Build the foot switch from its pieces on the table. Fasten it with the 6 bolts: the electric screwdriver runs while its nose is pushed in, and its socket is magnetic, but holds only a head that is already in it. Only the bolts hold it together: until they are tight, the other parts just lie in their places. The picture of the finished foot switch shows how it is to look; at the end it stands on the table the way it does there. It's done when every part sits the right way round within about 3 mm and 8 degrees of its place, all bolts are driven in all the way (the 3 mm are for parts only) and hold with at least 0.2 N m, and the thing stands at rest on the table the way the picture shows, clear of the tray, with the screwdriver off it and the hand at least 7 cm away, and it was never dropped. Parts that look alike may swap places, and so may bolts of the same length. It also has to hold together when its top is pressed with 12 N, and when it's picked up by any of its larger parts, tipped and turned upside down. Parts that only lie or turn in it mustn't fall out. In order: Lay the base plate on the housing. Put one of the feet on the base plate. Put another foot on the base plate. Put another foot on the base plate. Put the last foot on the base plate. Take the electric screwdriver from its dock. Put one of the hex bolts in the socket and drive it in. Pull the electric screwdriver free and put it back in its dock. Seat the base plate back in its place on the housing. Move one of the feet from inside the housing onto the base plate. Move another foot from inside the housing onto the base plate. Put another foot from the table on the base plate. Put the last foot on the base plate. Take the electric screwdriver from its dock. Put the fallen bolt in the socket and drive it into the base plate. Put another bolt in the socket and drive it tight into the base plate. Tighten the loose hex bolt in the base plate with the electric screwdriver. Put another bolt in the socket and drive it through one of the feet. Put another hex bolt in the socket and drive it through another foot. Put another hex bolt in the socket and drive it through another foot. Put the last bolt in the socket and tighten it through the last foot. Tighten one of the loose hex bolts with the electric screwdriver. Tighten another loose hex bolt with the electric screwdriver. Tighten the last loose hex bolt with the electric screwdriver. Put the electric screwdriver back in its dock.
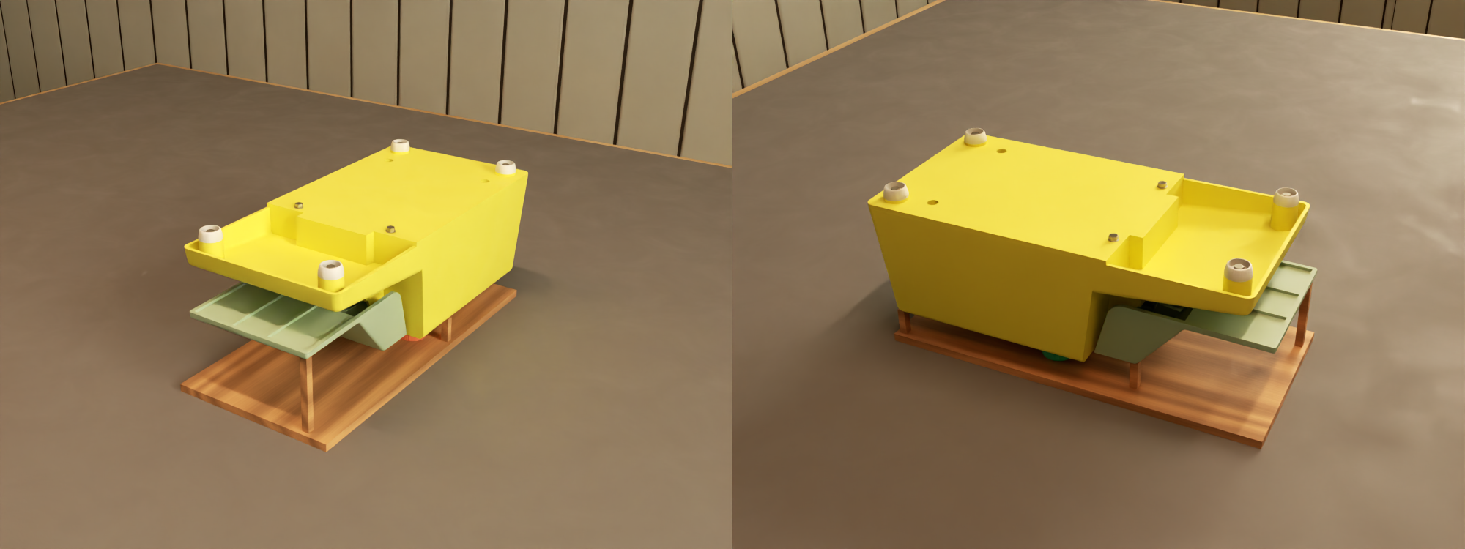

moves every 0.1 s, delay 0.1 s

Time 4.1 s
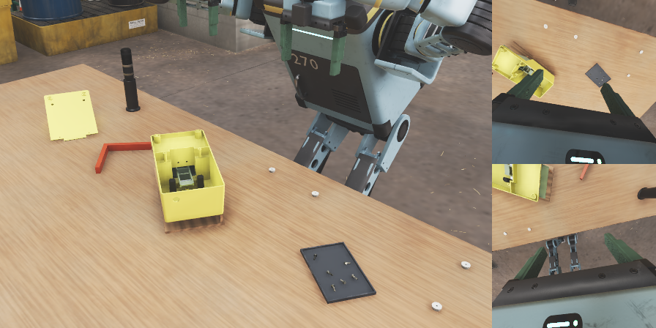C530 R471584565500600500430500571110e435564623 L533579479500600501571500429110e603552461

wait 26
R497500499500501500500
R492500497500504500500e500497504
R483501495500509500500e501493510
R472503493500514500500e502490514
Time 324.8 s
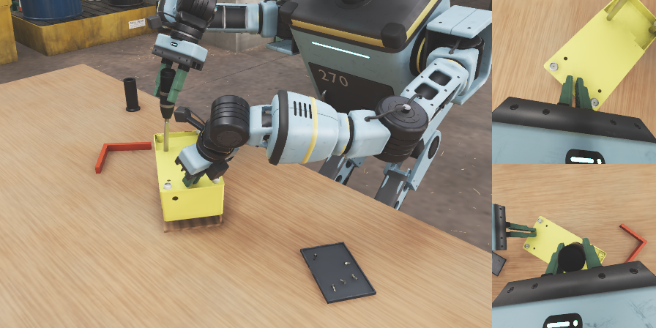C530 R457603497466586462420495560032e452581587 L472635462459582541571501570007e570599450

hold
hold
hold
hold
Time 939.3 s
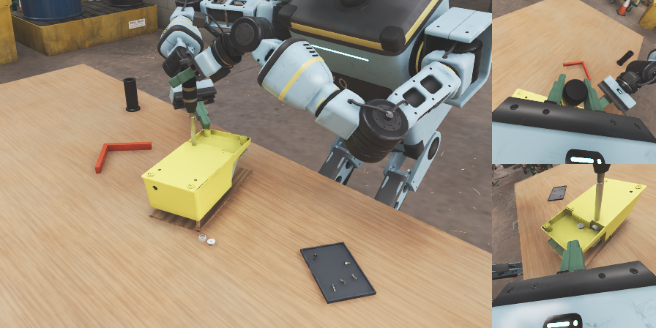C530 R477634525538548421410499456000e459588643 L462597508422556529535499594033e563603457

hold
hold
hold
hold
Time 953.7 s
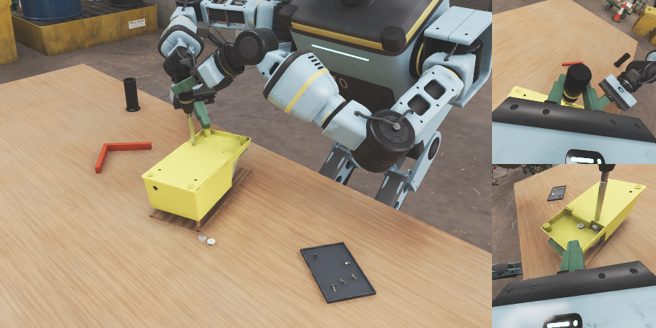C530 R477634525537548421410498457000e459588643 L464599505421552533535494594032e567608455

R500514501 L497502496503499499500
hold
L498502496
hold
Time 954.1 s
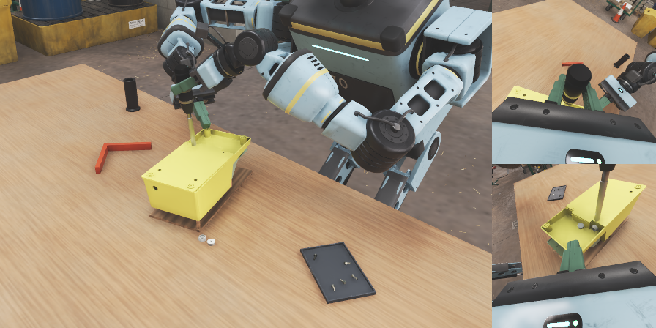C530 R477634525537549421410498457000e459588643 L464599505421552533535493594032e567608455

L498502497502499500500
hold
hold
hold
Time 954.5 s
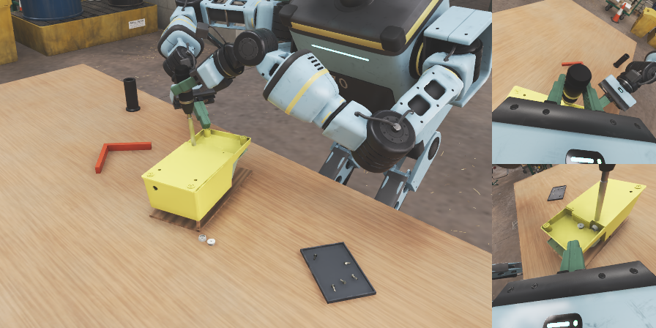C530 R477634525537549421410498457000e459588643 L464599504421552533535492593032e567608455

hold
hold
hold
hold
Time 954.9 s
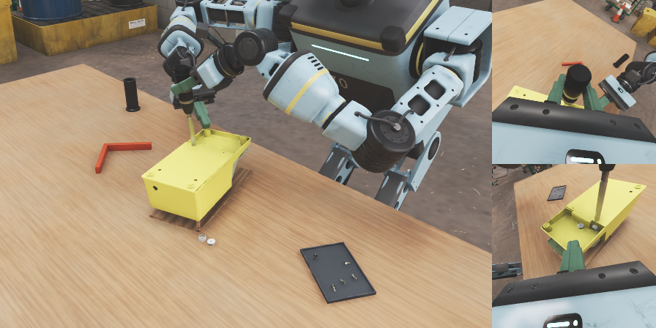C530 R477634525537549421410498457000e459588643 L464599504421552533535492593032e567608455

hold
hold
hold
hold
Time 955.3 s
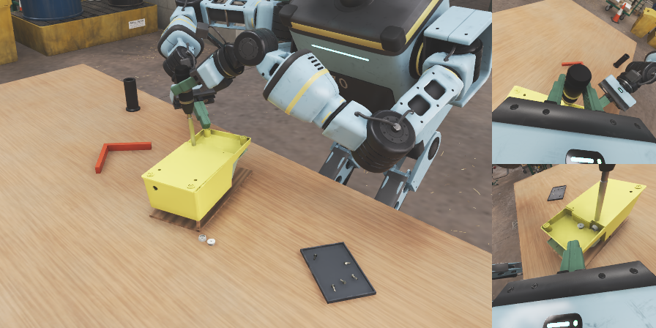C530 R477634525537549421410498457000e459588643 L464599504421552533535492593032e567608455

L497503497
hold
hold
hold
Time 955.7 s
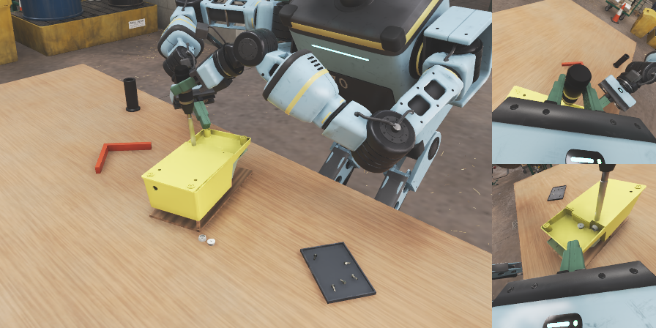C530 R477634525537549421410498457000e459588643 L464599504421552534535492593032e567608455

hold
L498503498
hold
L498502498
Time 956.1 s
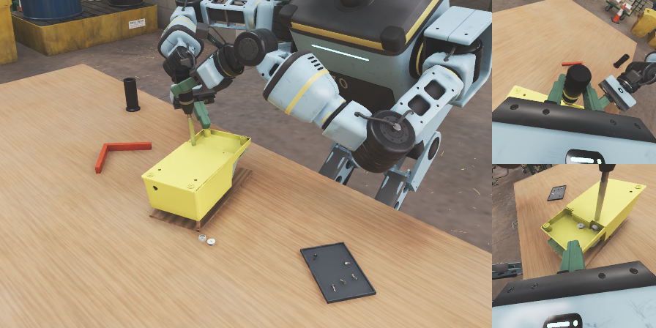C530 R477634525537549421410498457000e459588643 L464599504421552533534492594032e567608455

hold
hold
hold
hold
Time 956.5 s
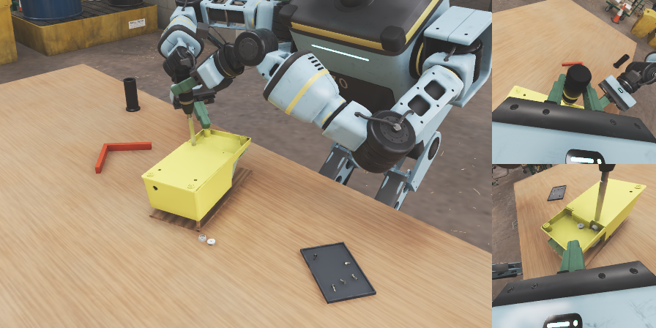C530 R477634525537549421410498457000e459588643 L464599504421552533534492594032e567608455

hold
hold
hold
L498503497
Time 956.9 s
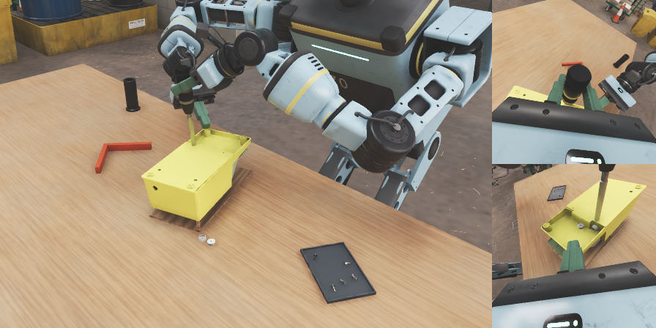C530 R477634525537549421410498457000e459588643 L464599504421552534535492593032e567608455

L497503496502499500500
L497503495503499499500
L497502495503499499500
R500515501 L497502495504500500500
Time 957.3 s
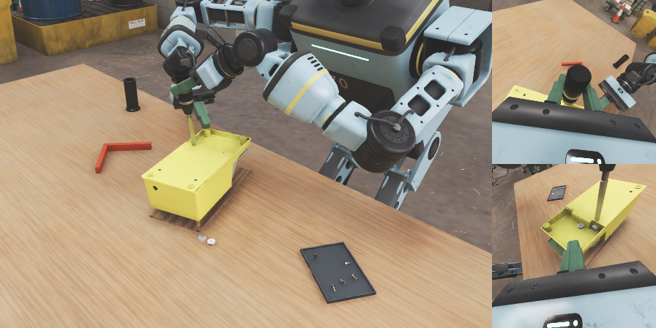C530 R477634525537549421410498457000e459588643 L463599504422552534534491593032e567608455

L497503495504500500500
L497503494504499500500
hold
hold
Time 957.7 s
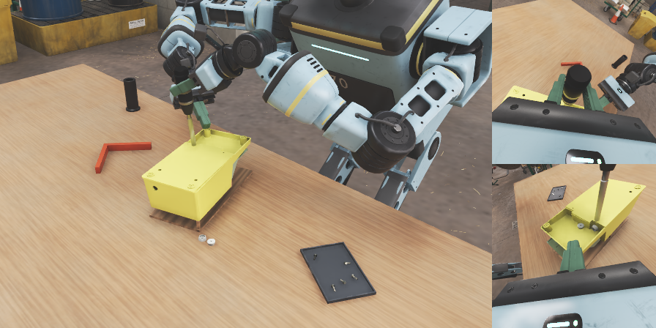C530 R477634525537548421410498457000e459588643 L463599503422551535535489593032e567609455

hold
hold
hold
hold
